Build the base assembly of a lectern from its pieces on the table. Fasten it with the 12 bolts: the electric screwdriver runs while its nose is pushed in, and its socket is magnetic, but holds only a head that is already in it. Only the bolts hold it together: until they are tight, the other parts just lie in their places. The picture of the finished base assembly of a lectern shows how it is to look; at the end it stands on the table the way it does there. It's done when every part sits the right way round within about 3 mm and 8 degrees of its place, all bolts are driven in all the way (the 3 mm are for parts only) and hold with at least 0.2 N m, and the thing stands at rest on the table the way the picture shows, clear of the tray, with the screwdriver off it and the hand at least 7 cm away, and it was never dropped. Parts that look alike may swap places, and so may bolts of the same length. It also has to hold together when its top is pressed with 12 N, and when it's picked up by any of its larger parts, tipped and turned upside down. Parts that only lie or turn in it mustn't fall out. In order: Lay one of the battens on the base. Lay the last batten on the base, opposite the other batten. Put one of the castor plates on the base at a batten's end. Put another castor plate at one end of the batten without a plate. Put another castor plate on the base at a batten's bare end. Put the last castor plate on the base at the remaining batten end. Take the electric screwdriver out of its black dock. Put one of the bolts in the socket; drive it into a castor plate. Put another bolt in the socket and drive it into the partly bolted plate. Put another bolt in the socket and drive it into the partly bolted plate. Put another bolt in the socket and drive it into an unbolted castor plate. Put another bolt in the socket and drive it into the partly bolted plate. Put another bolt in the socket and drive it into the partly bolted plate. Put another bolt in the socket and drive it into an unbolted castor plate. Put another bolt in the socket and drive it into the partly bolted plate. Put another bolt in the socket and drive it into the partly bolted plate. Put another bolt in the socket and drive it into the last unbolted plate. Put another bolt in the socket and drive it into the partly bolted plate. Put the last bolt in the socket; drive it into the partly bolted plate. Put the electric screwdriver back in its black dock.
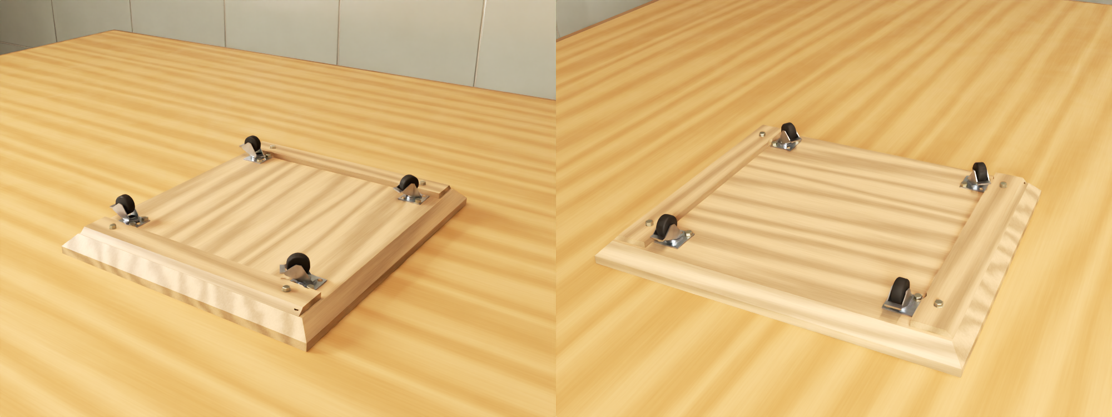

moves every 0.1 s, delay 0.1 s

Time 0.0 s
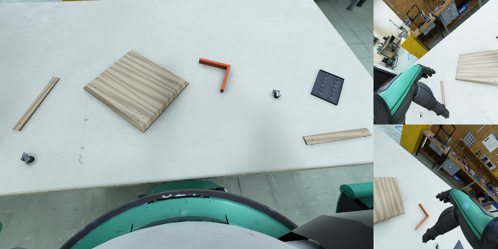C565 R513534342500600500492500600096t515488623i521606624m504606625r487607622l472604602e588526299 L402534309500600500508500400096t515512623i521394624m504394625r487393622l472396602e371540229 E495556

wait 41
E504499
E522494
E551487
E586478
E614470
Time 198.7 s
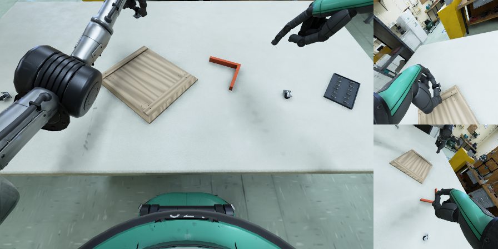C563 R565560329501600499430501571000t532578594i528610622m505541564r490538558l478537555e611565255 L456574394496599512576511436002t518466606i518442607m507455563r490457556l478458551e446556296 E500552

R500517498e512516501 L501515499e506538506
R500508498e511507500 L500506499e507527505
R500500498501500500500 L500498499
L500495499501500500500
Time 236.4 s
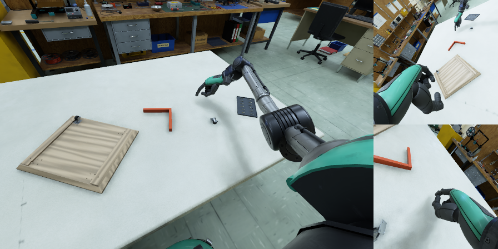C547 R534620407500600500416500555000t533577595i528610622m505541564r490538558l478537555e562569313 L391548290500600500469500405017t517476606i517430608m507456574r490460566l478460559e379555205 E473540

Rt490436531i490497502m501502507r500501504l501501501
Rt487430521i491496502m501501507r500502506l501501503
Rt485440505i493497501m500501505r500502506l501501504
Rt490465496m500502504r500501503
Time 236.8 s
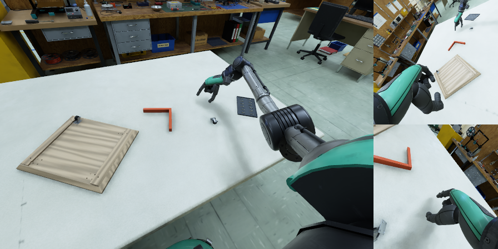C547 R534620407500600500416500555047t522512628i518607624m506542571r490539563l479538557e562569313 L391548290500600500469500405017t517476606i517430608m507456574r490460566l478460559e379555205 E473540

Rr500500502l500501502
hold
hold
Rt500499500
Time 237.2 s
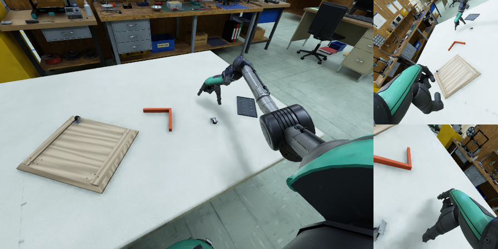C547 R534620407500600500416500555072t515488623i515606624m506544574r490540566l479539560e562569313 L391548290500600500469500405017t517476606i517430608m507456574r490460566l478460559e379555205 E473540

hold
Rt500505501i500499500
R501499495503497500500i500495502
R502499489506493499500t500506501
R505499481509488499500t500510501i500491501
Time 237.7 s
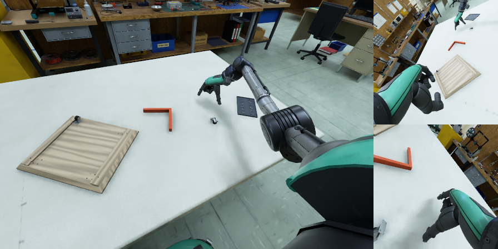C547 R534619405500600503415499552067t515491624i515603625m506544574r490540566l479539560e566572310 L391548290500600500469500405017t517476606i517430608m507456574r490460566l478460559e379554205 E473540

R505499474511483499500t500511501i500487501
R506499470513480499500i500488500
R506498470514480499500i500489500
R506498471514480499500t500503498i500490500
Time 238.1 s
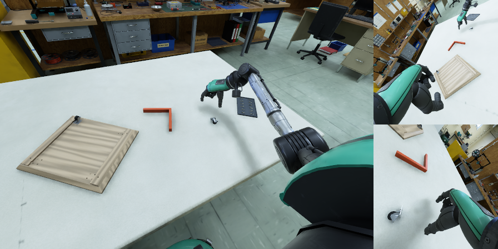C547 R536619395499598521404493528047t515504626i515589626m506544574r490540566l479539560e577581299 L391548290500600500469500405017t517476606i517430608m507456574r490460566l478460559e379555205 E473540

R506498470513479499500t500507499i500489500
R507498470513479499500t500509500i500489500
R507499470513480498500t500511500i500488500
R507500470513480498500t500510500i500494500
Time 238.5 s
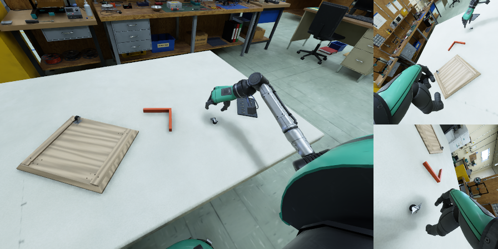C547 R538618383492592540400493497033t515511625i515575626m506544574r490540566l479539560e587584287 L391548290500600500469500405017t517476606i517430608m507456574r490460566l478460559e379555205 E473540

R507500470513479499500t500509500i500496500
R506504478512482499500t500502500i500497500
R503510488509487499500t501511498i502484496m500500498r500501499l500500499
R499513497505492500500t503525493i504473490m500500497r500500497l500500497
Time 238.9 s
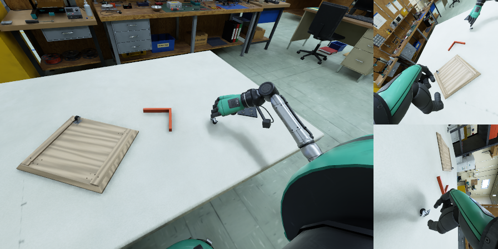C547 R540618373482583553405499469021t515520625i515569626m506544574r490540566l479539560e591586278 L391548290500600500469500405017t517476606i517430608m507456574r490460566l478460559e379555205 E473540

R498514504t503529490i504473488m500500497l501500497
R497512507500499500500t499495502i498514504m500500502r500500501l500500501
R497509506i497521507l500500502
R498505503
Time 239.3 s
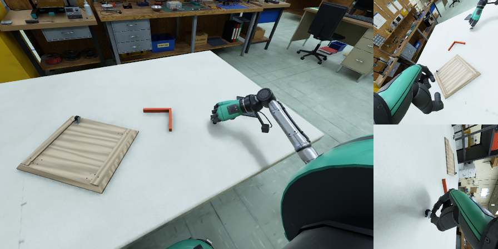C547 R539624374479581554407500464001t516534622i518557623m506544573r491540565l479539558e589587280 L391548290500600500469500405017t517476606i517430608m507456574r490460566l478460559e379554205 E473540

Ri498506501
hold
hold
hold
hold
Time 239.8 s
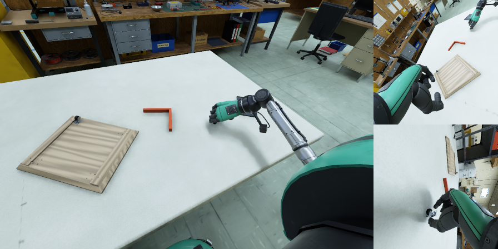C547 R539625375479582554407500464016t515524625i515569626m506544574r491540566l479539559e589587280 L391548290500600500469500405017t517476606i517430608m507456574r490460566l478460559e379554205 E473540

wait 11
R500501500
R499502501
R499503502
R499503502
R500503502
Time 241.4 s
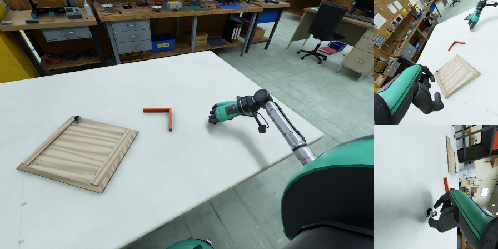C547 R538626375479582554407500464016t515524625i515569626m506544574r491540566l479539559e588587281 L391548290500600500469500405017t517476606i517430608m507456574r490460566l478460559e379555205 E473540

R500501501
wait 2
Rt500503500i500498500
Rt500507500i500494500
hold
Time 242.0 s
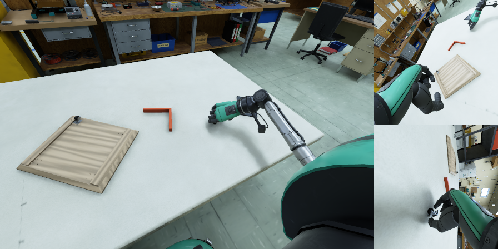C547 R538626376479582554407500464015t515526625i515568626m506544574r491540566l479539559e588587281 L391548290500600500469500405017t517476606i517430608m507456574r490460566l478460559e379555205 E473540

Rt500506500i500494500
Rt500505499i500495499m500500499
Rt501509497i501491497m500500497r500500497l500501498
Rt500500499i500498500m500499500r499500500l500500501
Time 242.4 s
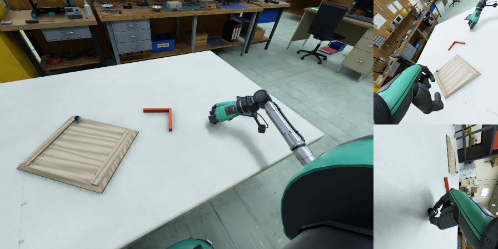C547 R538626376479582554407500464004t515533624i515561625m506544574r491540566l479539559e588587281 L391548290500600500469500405017t517476606i517430608m507456574r490460566l478460559e379555205 E473540

Rt500503499i500497499l501500500
Rt500507498i501493498m500500499r500500499l501500499
Rt501510498i502491497m500500497r500500497l501500497
hold
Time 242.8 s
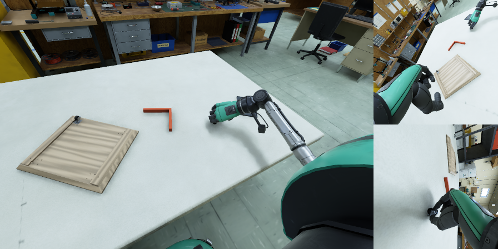C547 R538626376479582554407500464002t515534624i516559625m506543573r490540564l479539558e588587281 L391548290500600500469500405017t517476606i517430608m507456574r490460566l478460559e379555205 E473540

Rm500500497r500500497l500500497
Rm500500497r500500497
Rm500500497l500500498
Rm500500497r500501497l501501498
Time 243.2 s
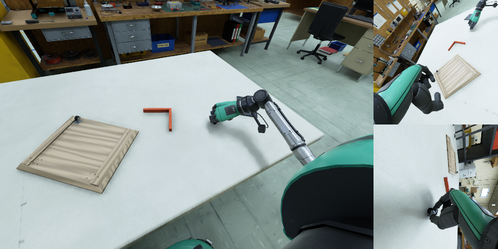C547 R538626376479582554407500464001t515535624i516559625m507543569r490540560l479539555e588587281 L391548290500600500469500405017t517476606i517430608m507456574r490460566l478460559e379555205 E473540

Rm500500497l501501498
Rm500500497r500501497l500501498
Rm500500497l500501498
Rr500501498
Rm500501498l500501499
R499498500497503499500r499502499
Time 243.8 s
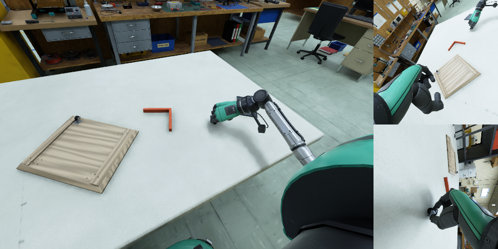C547 R538626376479582554407500464001t515535624i516559625m507544564r490541556l479541551e588587281 L391548290500600500469500405017t517476606i517430608m507456574r490460566l478460559e379555205 E473540

R499495501494506497500t502508497m500501499
R498493502490510496500
R498493502486514495500
R498494502485515496500t501508498
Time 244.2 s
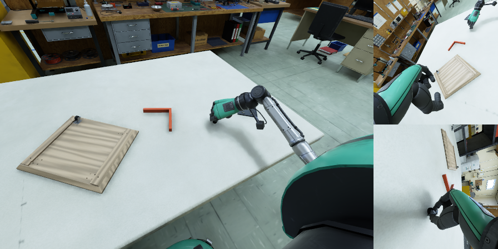C547 R538624376491590544402501478002t516535624i517559625m507545563r490543556l478542551e588585284 L391548290500600500469500405017t517476606i517430608m507456574r490460566l478460559e379555205 E473540

R498495503485515497500
R499497503484515497500
R499497503484515498500
R499497503484515499500
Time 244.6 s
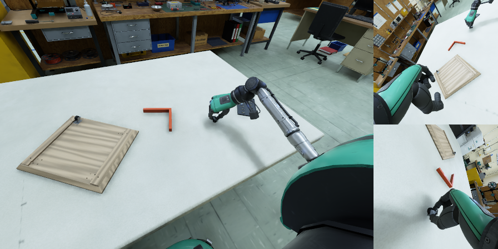C547 R538623376502598522400502501002t516535624i517559625m507545563r490543556l478542551e585583290 L391548290500600500469500405017t517476606i517430608m507456574r490460566l478460559e379554205 E473540

R499497503484515500500
R500498503485515501500
R500499503485515502500
R500499503485515503500
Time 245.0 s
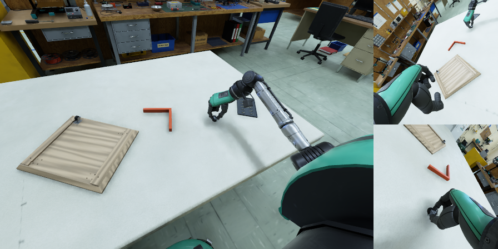C547 R538623377503600498403504523002t516535624i517559625m507545563r490543556l478542551e581581296 L391548290500600500469500405017t517476606i517430608m507456574r490460566l478460559e379554205 E473540

R501499503485515504500
R501499503485515504500
R502500503485515505500
R502500502486515506500
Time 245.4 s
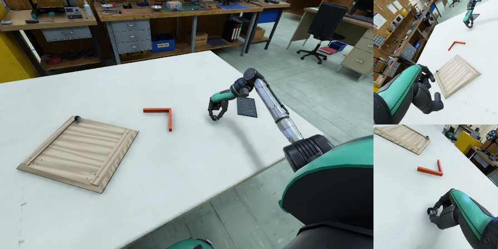C547 R538622377494597475410505543002t516535624i517559625m507545563r490543556l478542551e578579300 L391548290500600500469500405017t517476606i517430608m507456574r490460566l478460559e379554205 E473540

R502500502486514507500
R503501502486514508500
R503501502487515508500
R503503501488515509500
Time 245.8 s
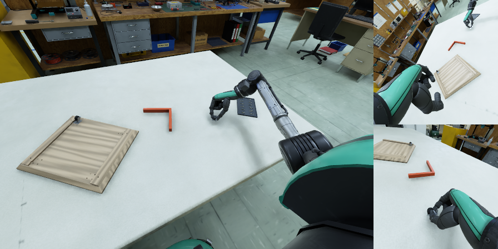C547 R538622377475588459421506561001t516535624i517559625m507545563r490543556l478542551e575579302 L391548290500600500469500405017t517476606i517430608m507456574r490460566l478460559e379555205 E473540

R504504501488515510500
R503505501488515511500
R503505501489515511500
R503505500490515512500
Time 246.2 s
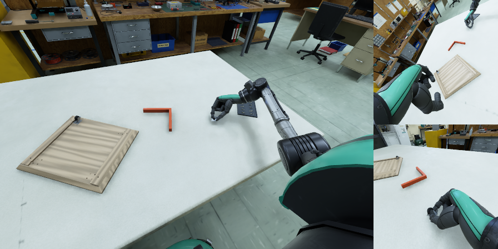C547 R539624378452574453435507576001t516535624i517559625m507545563r490543556l478542551e574580301 L391548290500600500469500405017t517476606i517430608m507456574r490460566l478460559e379555205 E473540

R504505499491515512500t502508498
R503505499493512510500
R502504499495509508500
R501502499497505505500
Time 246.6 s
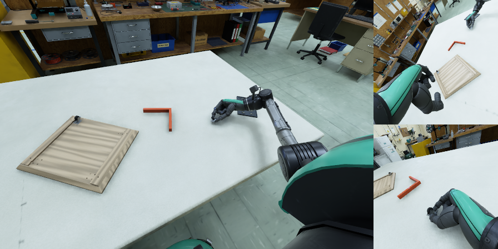C547 R539625378433560456449507586001t517535624i517559625m507545563r490543556l478542551e575583297 L391548290500600500469500405017t517476606i517430608m507456574r490460566l478460559e379555205 E473540

Rt500506498i500493498
Rt500502499i500497499
Rt500499500i500501500
Rt500499500
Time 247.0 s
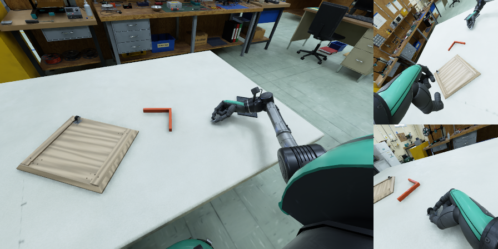C547 R539626377432558456451507587003t516534624i516559625m507545563r490543556l478542551e575584297 L391548290500600500469500405017t517476606i517430608m507456574r490460566l478460559e379555205 E473540

Rt500499500i500502500
Rt500499500i500502500
Rt500499500
Rt500492500i500507500m500499503r500499502l500499502
